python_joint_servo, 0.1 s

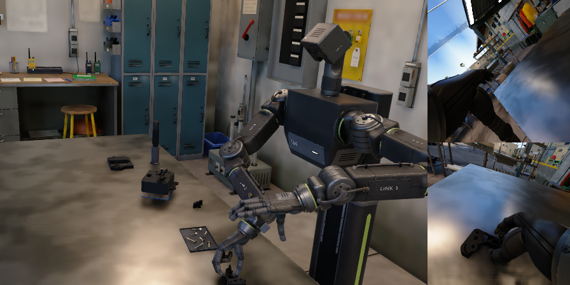R joints 57 -9 -96 70 15 -74 125, 495 189 18, 14 38 -91, 93 -37 -1, 32, tips 12 17 105, 20 62 105, 5 62 105, -9 34 56, -18 33 50. L joints 62 87 -67 108 91 -24 -4, 543 372 257, 39 -16 -90, -84 34 -43, 81, tips 12 28 93, 18 -106 93, 3 -106 95, -10 -106 92, -25 -102 73. Torso joints 710. Base. Camera 1020 1075 699, -43 -86 -28, -90 43 6
right.servo_j([0.993, -0.159, -1.676, 1.224, 0.256, -1.284, 2.179])
right.gripper.move(0.032)
right.move_thumb(0.012, 0.017, 0.105)
right.move_index(0.020, 0.062, 0.105)
right.move_middle(0.005, 0.062, 0.105)
right.move_ring(-0.009, 0.034, 0.056)
right.move_little(-0.018, 0.033, 0.050)
left.servo_j([1.085, 1.521, -1.171, 1.878, 1.588, -0.413, -0.076])
left.gripper.move(0.081)
left.move_thumb(0.012, 0.028, 0.093)
left.move_index(0.018, -0.106, 0.093)
left.move_middle(0.003, -0.106, 0.095)
left.move_ring(-0.010, -0.106, 0.092)
left.move_little(-0.025, -0.102, 0.073)
torso.move(0.710)
base.move(0.000, 0.000, 0.000)

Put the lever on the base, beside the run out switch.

right.servo_j([0.991, -0.161, -1.677, 1.221, 0.255, -1.282, 2.179])
right.move_thumb(0.013, 0.018, 0.105)
right.move_middle(0.005, 0.061, 0.105)
left.servo_j([1.085, 1.521, -1.171, 1.877, 1.589, -0.413, -0.077])
left.move_index(0.018, -0.106, 0.094)
left.move_middle(0.003, -0.107, 0.094)
left.move_ring(-0.010, -0.107, 0.092)
left.move_little(-0.024, -0.103, 0.073)
